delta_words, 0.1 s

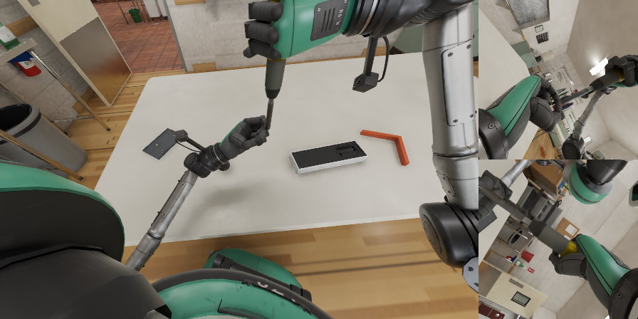R 8 88 312, -70 10 70, -70 7 -71, 0, tips 36 65 102, 20 35 71, 6 34 70, -9 31 66, -22 30 63. L 57 261 266, 80 -44 -41, -41 10 -91, 0, tips 18 -39 107, 19 -52 108, 7 -43 71, -10 -41 63, -21 -40 57. Base. Head 20 46. Camera 498, -4 81 58, 100 5 0

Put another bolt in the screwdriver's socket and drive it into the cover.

R up 3 tipaway 0t498506495i502509487m500511486r499511485l500508482 L right 0 open 1t500499499i500501499m500500500r500500500l500500500 B500500500
